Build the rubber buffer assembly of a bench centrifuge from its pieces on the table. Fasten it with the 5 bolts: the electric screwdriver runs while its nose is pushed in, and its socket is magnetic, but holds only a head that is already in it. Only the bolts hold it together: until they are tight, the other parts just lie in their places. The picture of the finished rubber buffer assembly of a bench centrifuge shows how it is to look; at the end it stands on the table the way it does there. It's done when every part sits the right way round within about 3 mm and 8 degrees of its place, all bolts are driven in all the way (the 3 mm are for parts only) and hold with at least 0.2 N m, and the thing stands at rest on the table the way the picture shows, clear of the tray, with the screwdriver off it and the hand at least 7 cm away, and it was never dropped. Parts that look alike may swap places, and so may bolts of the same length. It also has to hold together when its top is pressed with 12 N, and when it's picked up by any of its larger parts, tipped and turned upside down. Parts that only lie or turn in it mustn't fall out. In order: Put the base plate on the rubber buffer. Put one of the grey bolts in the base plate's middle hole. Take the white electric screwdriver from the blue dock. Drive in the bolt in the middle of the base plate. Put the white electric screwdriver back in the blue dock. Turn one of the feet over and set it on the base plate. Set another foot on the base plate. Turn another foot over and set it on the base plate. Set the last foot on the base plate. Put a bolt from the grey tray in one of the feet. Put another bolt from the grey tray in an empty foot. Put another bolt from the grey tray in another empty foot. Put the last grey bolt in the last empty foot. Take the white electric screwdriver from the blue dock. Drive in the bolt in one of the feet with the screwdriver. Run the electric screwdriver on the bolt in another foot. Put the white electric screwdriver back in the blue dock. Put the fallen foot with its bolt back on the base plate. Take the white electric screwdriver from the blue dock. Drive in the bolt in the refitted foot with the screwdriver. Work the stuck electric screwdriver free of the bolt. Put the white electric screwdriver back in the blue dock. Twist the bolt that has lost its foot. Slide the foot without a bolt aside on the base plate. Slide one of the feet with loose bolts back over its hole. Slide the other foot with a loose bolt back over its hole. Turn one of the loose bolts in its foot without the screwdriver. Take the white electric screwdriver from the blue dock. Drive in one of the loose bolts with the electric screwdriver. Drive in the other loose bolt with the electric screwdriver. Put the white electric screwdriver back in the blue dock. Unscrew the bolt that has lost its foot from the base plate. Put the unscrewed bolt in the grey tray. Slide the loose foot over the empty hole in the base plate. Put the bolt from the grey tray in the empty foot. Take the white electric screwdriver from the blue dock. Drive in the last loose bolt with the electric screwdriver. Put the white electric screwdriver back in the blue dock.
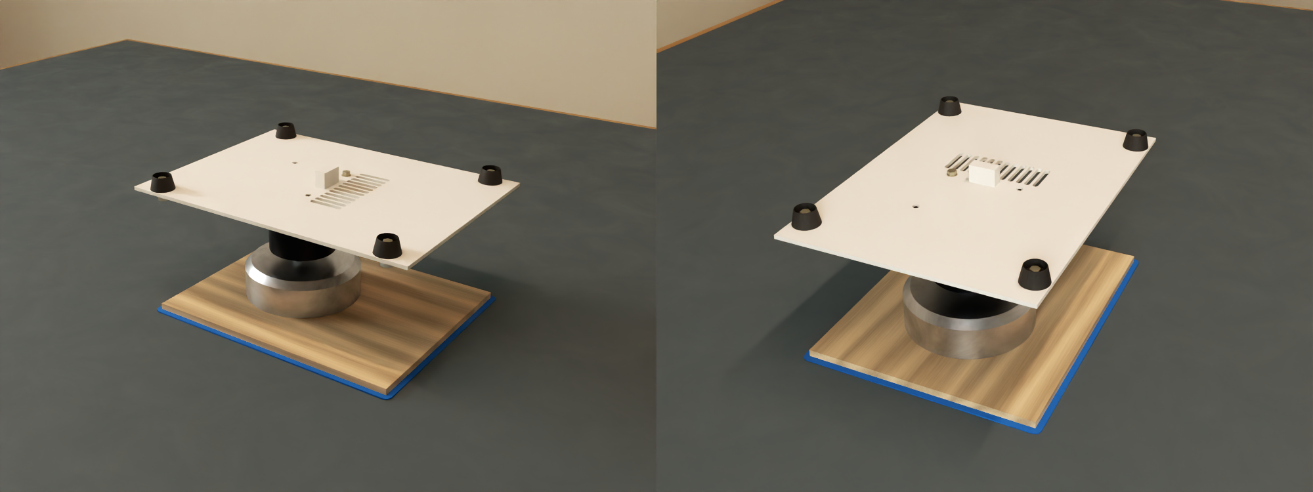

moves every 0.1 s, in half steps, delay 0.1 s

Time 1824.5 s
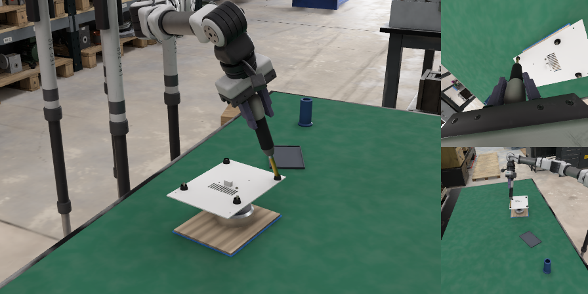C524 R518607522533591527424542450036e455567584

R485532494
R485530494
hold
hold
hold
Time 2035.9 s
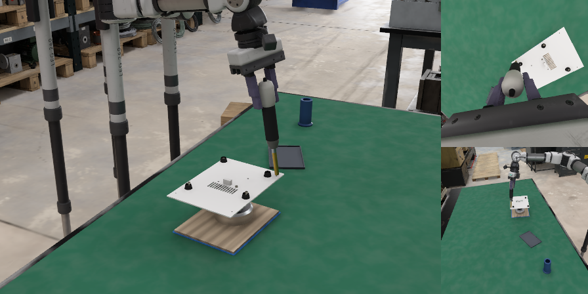C524 R521603533523597494419515443035e435558589

hold
hold
hold
hold
hold
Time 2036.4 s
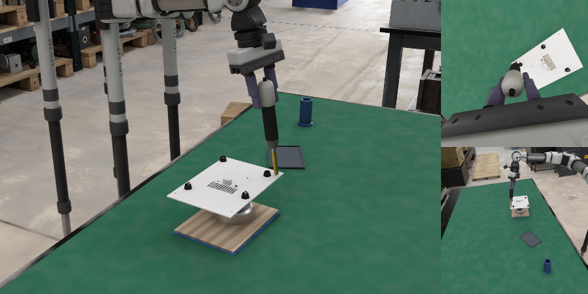C524 R521602533523597492419514443034e434558589

hold
hold
hold
hold
hold
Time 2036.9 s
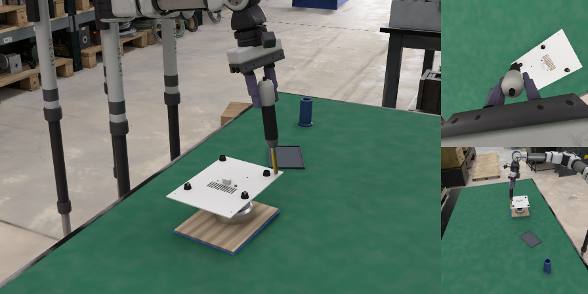C524 R521602533522597491419514444034e434558589

hold
hold
hold
hold
hold
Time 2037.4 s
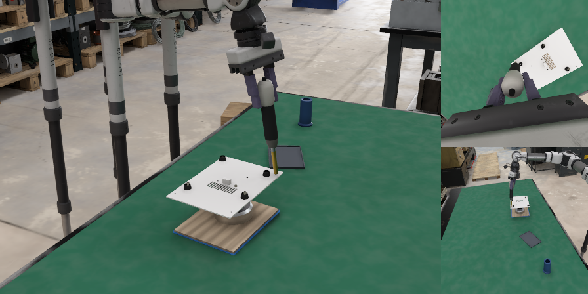C524 R521602533522597492418514444034e434558589

hold
hold
hold
hold
hold
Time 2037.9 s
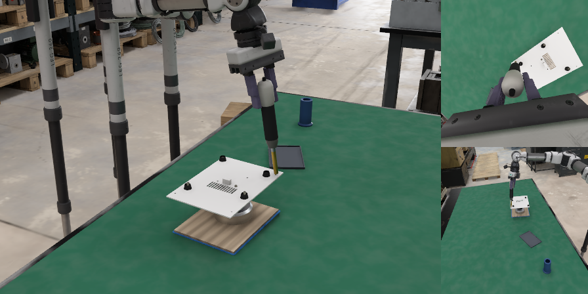C524 R521602533522597493418514444034e435558589

hold
hold
hold
hold
hold
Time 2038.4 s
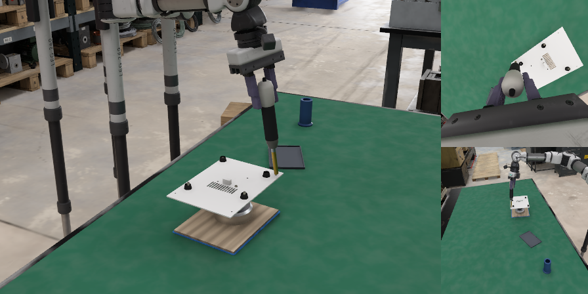C524 R521602533522597493418514444034e435558589

hold
hold
hold
hold
hold
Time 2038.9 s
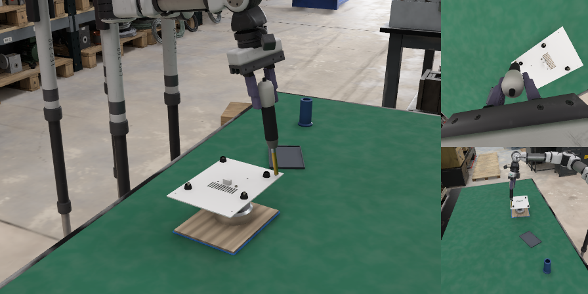C524 R521603533522597493418515444034e435558589

hold
hold
hold
hold
hold
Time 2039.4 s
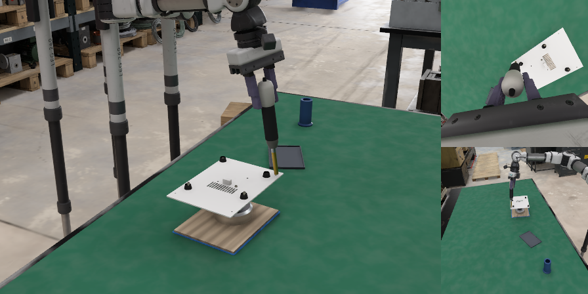C524 R521602533522597493419514443034e435558589

hold
hold
hold
hold
hold
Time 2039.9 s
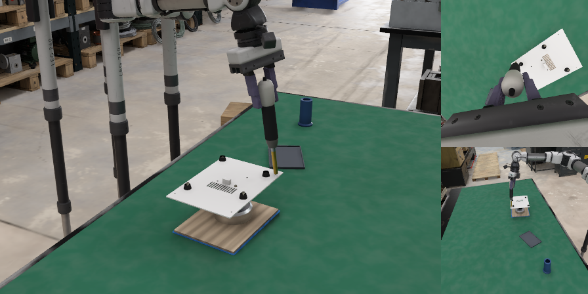C524 R521602533522597491419513443034e434558589

hold
hold
hold
hold
hold
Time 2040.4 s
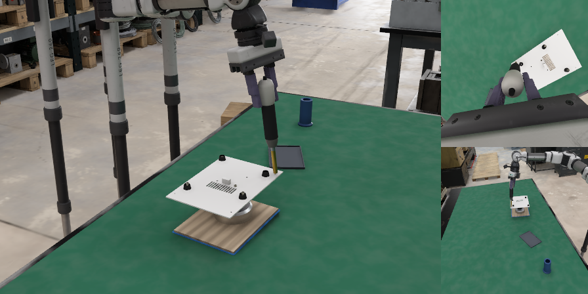C524 R521602533522597491419513443034e434557589

hold
hold
hold
hold
hold
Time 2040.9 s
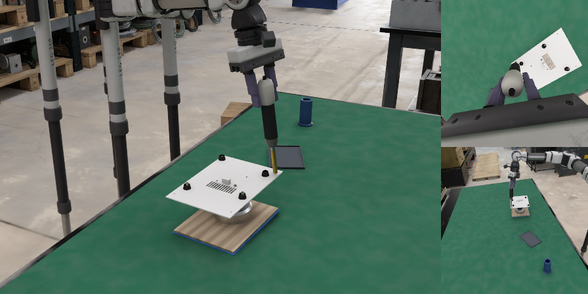C524 R521602533522597491418513444034e435557589

hold
hold
hold
hold
hold
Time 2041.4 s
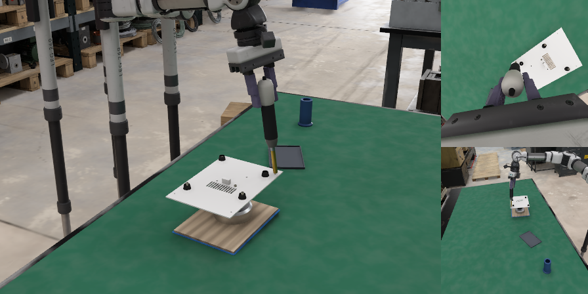C524 R521602533522597491418513444034e434557589

hold
hold
hold
hold
hold
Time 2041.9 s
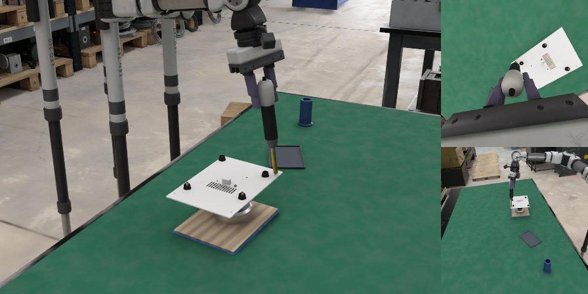C524 R521602533522597492418514444034e435558589

hold
hold
hold
hold
hold
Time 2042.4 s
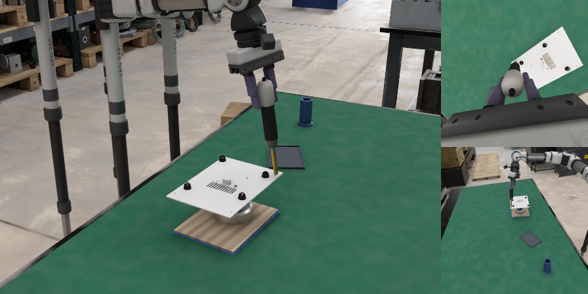C524 R521602533522597493418514444034e435558589

hold
hold
hold
hold
hold
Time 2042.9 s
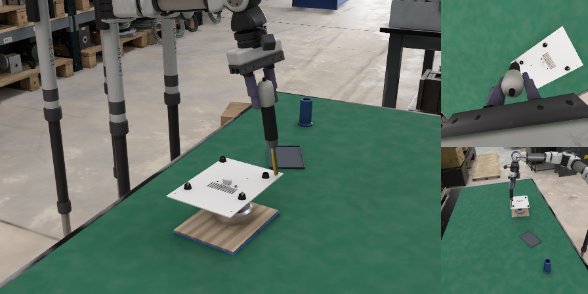C524 R521603533522597494418515444034e435558589

hold
hold
hold
hold
hold
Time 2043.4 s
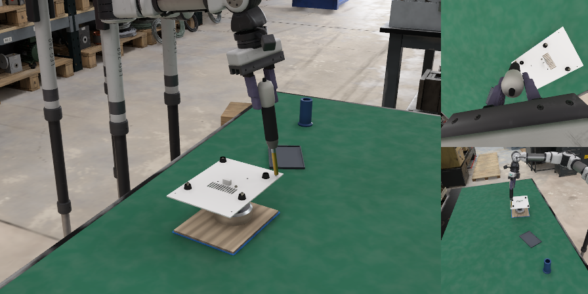C524 R521603533522597493419515443034e434558589

hold
hold
hold
hold
R491512498
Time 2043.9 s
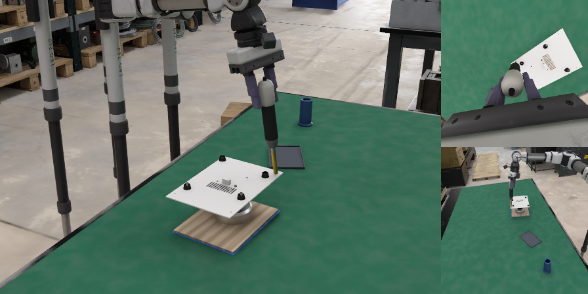C524 R521602533522597492419514443034e434558589

R495510496513504502500
R499508494516504505500
R502508494518504506500
R502510494515504506500
R502510494515504506500
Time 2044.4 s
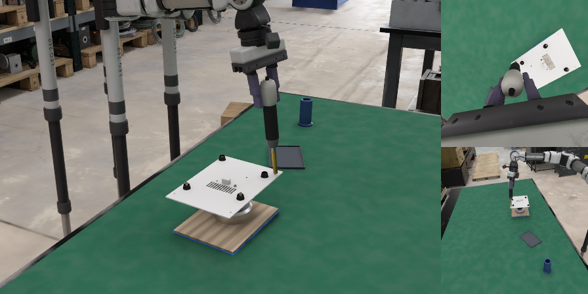C524 R522602532518598494418512444034e439556588

R506512492515502506500
R506512492514502505500
R504514491514502505500
R502512491514500505500
R502512491514500505500
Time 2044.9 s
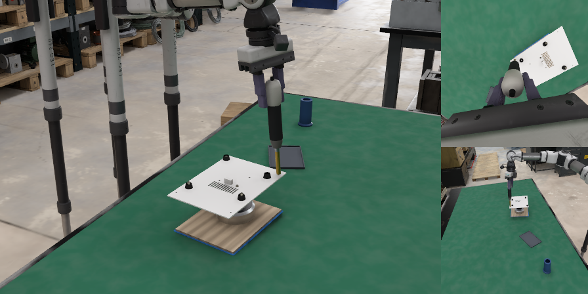C524 R524602531513599498417510445034e446555586

R503512492511500506500
R503510492511502506500
hold
hold
hold
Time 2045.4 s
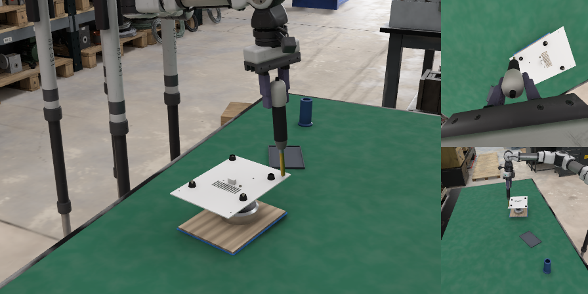C524 R526601530511599500417509445033e449555586

hold
hold
hold
hold
hold
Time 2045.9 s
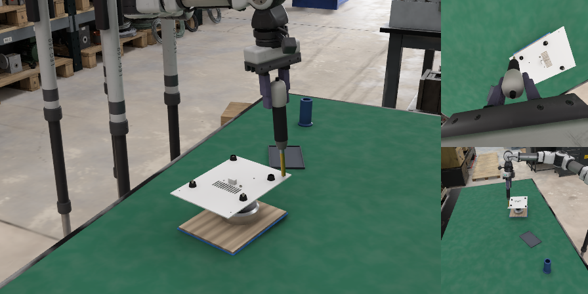C524 R526602530511599500417509445034e450555586

hold
hold
hold
hold
hold
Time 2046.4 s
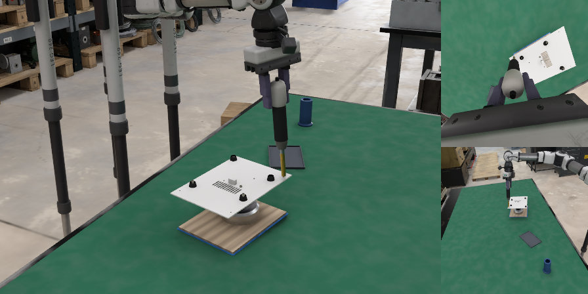C524 R526602530511599500417509445034e450555586

hold
hold
hold
hold
hold
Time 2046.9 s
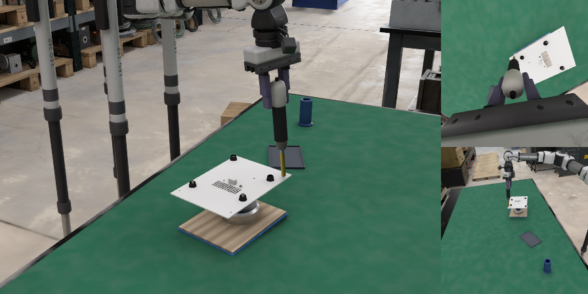C524 R526601530511599500417509445034e450555586

hold
hold
hold
hold
hold
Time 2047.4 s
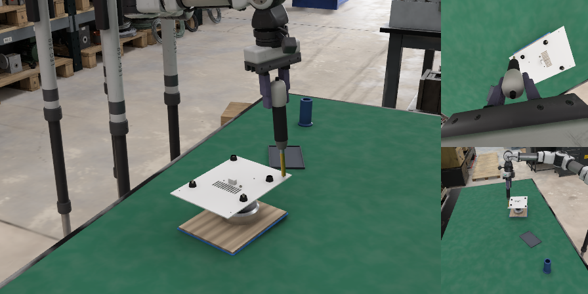C524 R526602530510599500417509445034e450555586

hold
hold
hold
hold
hold
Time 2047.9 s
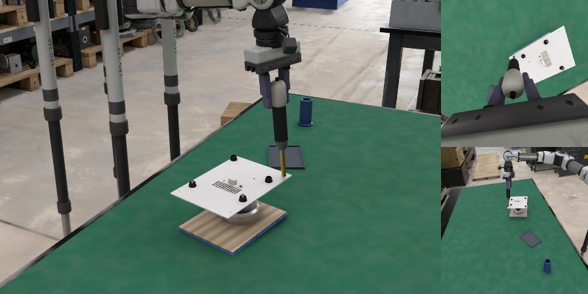C524 R526602530510599500417509445033e450555586

hold
hold
hold
hold
hold
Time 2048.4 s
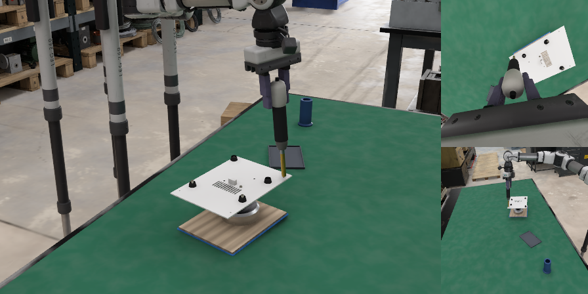C524 R526602530510599500417509445034e450555586

hold
hold
hold
hold
R491512498
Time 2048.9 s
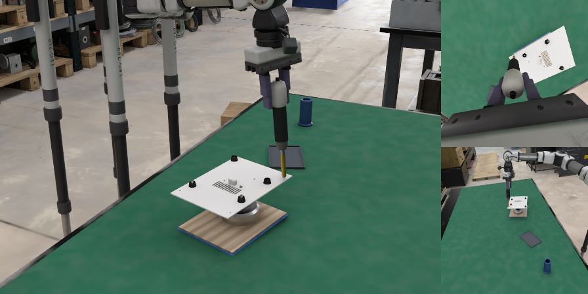C524 R526602530510599501417509445034e450555586

R491508498
hold
R491508496
hold
hold
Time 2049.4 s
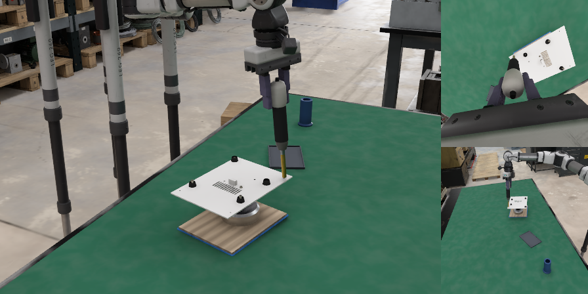C524 R526602530510599500417509445034e450555586

hold
hold
hold
hold
hold
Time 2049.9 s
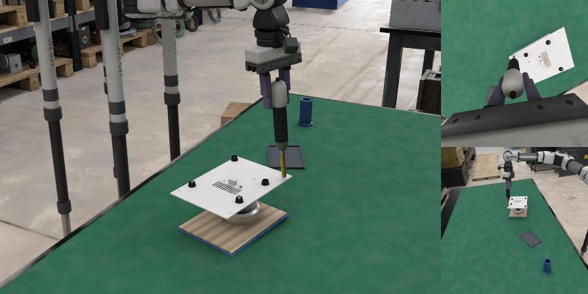C524 R526602530509600499417507444034e450555586

hold
hold
hold
hold
hold
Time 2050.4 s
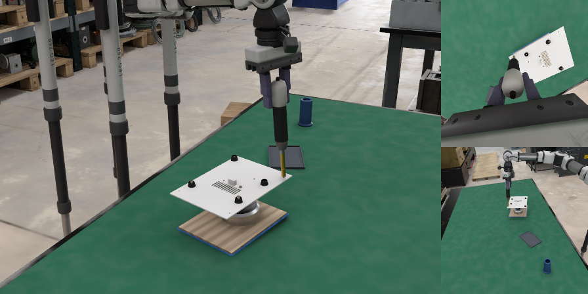C524 R526601530509600499417507445034e450554586

R492510501
R492510504507500500500
R492510504507500500500
R492510504506502502500
R492508504506502502500
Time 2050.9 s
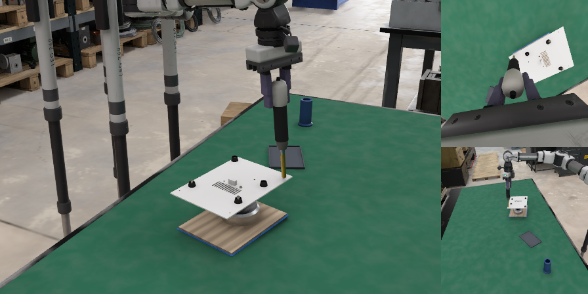C524 R526602530509600498417506445034e450554586

R492508504
R492508501
R490508500507502500500
hold
hold
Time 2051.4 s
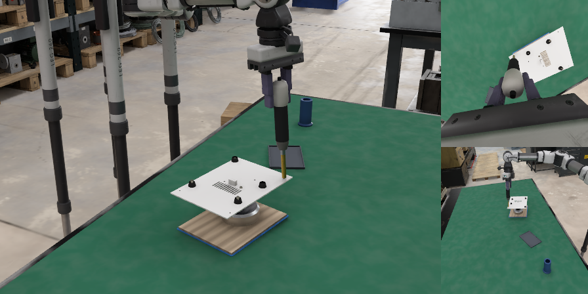C524 R527602531508600497416505445034e450554586

hold
hold
hold
hold
hold
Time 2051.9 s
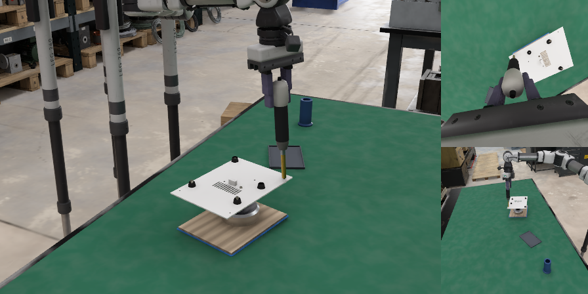C524 R527602531507600497417504445034e450554586

hold
hold
R490508500507502500500
R494506501508502503500
R496506502506502505500
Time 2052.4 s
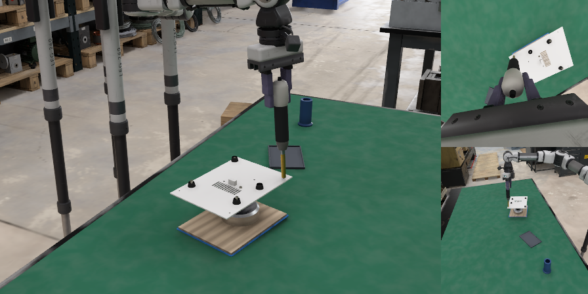C524 R527602531507600496416504445033e450554586

R499506502506502505500
R499506502506502505500
R499504502508502506500
R499504502508502506500
R497502500506500505500
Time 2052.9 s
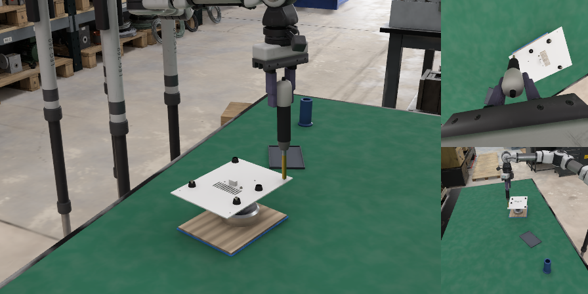C524 R529602532503600496416501446034e454553586

hold
R491502498
hold
hold
hold
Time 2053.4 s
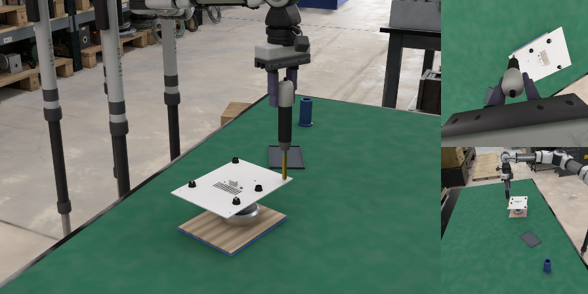C524 R529602532502600496416500445033e454552586

hold
hold
hold
R493502500
R494502501505502504500
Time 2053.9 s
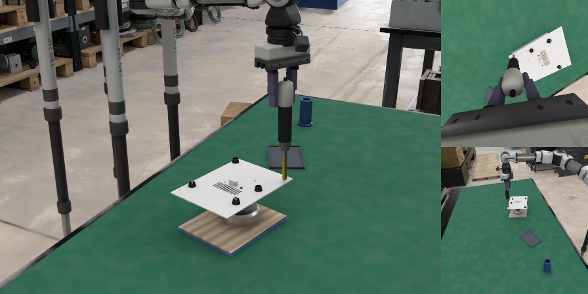C524 R529602532502600496416500445034e454552586

R496502502
R498502503504502505500
R496502505504502505500
R498500503502502507500
R498500503
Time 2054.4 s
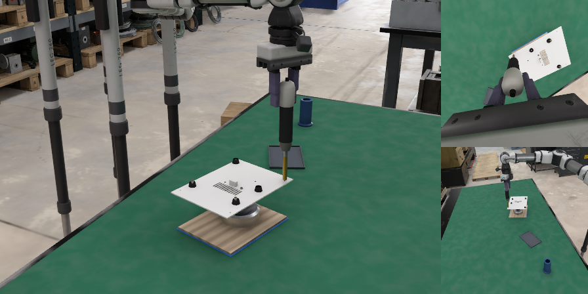C524 R530602532500600495416498446034e455552586

hold
hold
hold
hold
hold
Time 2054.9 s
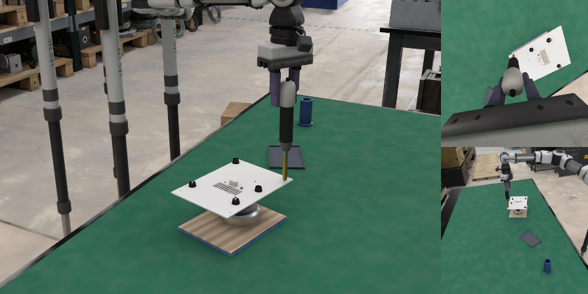C524 R530602533500600495416497446034e456552586

hold
hold
hold
hold
R496502502504500505500
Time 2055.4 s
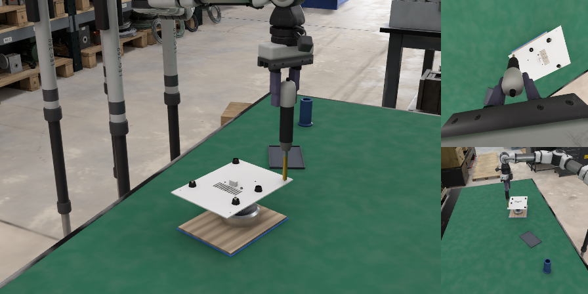C524 R530602533499600495416497446034e456552586

hold
R499502502502500507500
R499504502
R499504502502500507500
R499504502
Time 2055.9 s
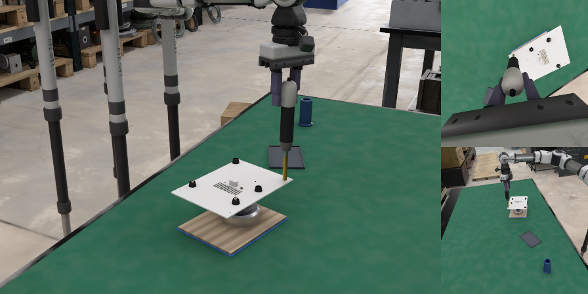C524 R530602533498600496416496446033e457552586

hold
hold
R497504500
hold
hold
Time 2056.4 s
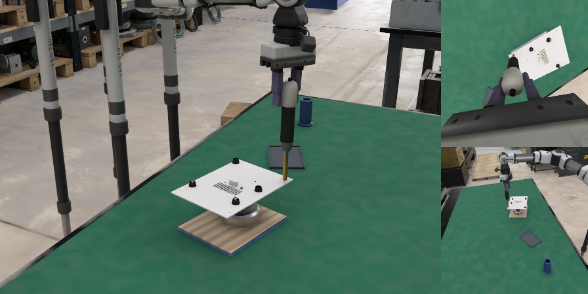C524 R531602533497600496416495446034e458552586

R499504502
R499502502501500506500
hold
hold
hold
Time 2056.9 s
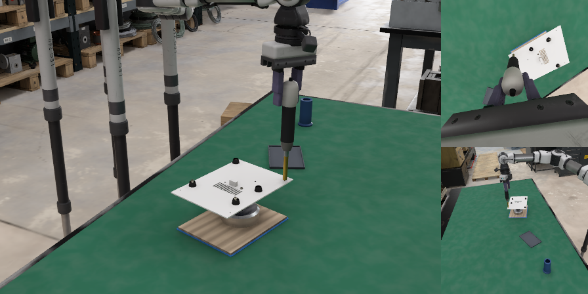C524 R531602533497600496416495446034e458552586

hold
R500504500
hold
R501504498
R502502501500500507500
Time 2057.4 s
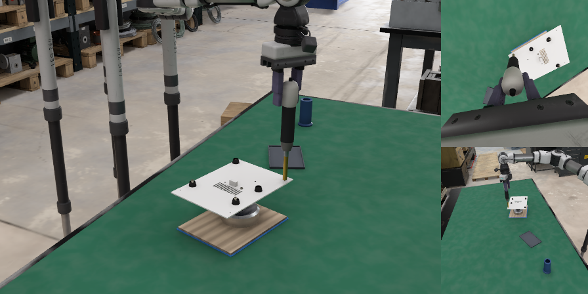C524 R531602533497600497416495446034e459552586

R501502498
R502502501
hold
hold
hold
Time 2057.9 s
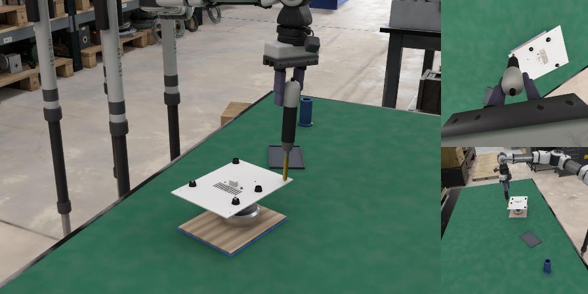C524 R532602533495600496416494446034e460551586

hold
hold
hold
hold
hold
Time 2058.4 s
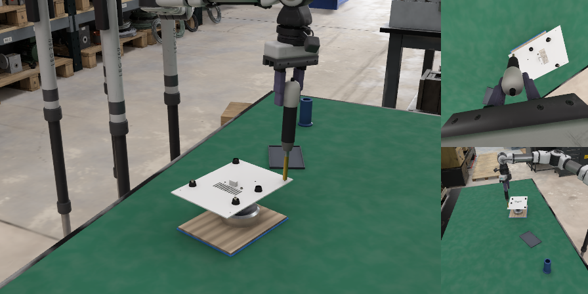C524 R532602533495600496416494446034e460551586

hold
hold
hold
hold
hold
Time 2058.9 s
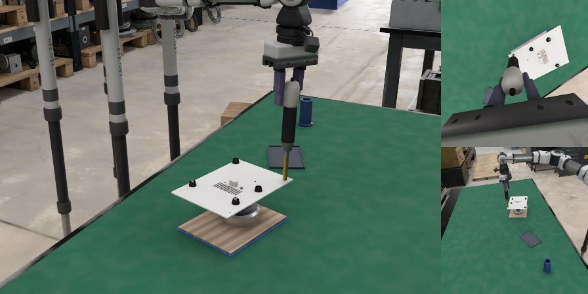C524 R532602533495600496416494446034e460551586

hold
hold
hold
hold
hold
